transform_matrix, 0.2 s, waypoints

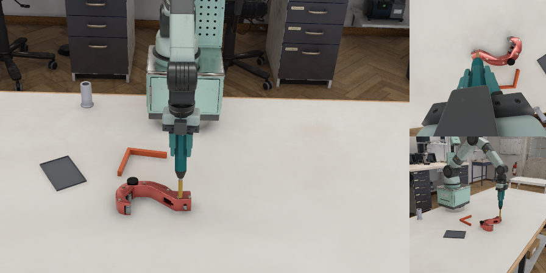R 502 -15 215, 2 2 -100, -7 -100 -2, 32. Camera 1730 -39 1091, -83 6 -56, 4 100 5
matrix: 0.998 -0.068 0.020 0.502 -0.068 -0.998 0.015 -0.015 0.019 -0.017 -1.000 0.215; gripper: 0.032

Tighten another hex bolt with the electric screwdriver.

matrix: 0.998 -0.069 0.005 0.500 -0.069 -0.998 0.001 -0.017 0.005 -0.001 -1.000 0.212; gripper: 0.000
